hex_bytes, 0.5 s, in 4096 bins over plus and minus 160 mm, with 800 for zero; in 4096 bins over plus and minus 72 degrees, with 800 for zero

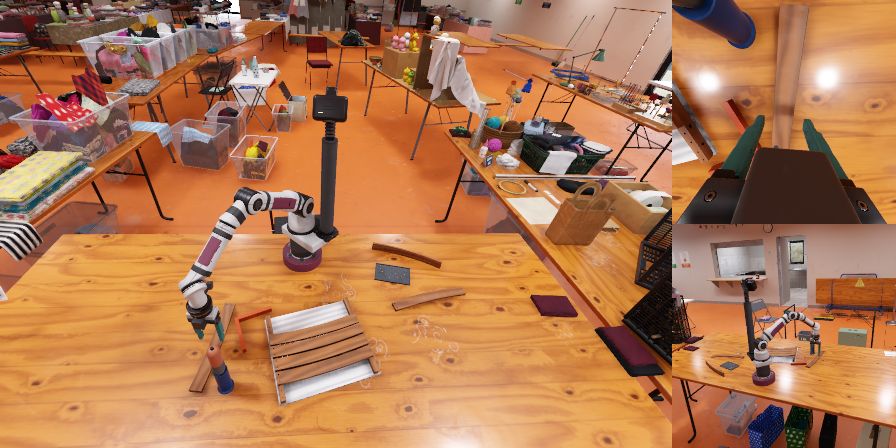R -356 916 555, 0 100 0, -100 0 6, 56. Camera 979, 3 62 78, 100 -5 0

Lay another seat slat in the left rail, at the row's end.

90D8019D98008008004B6
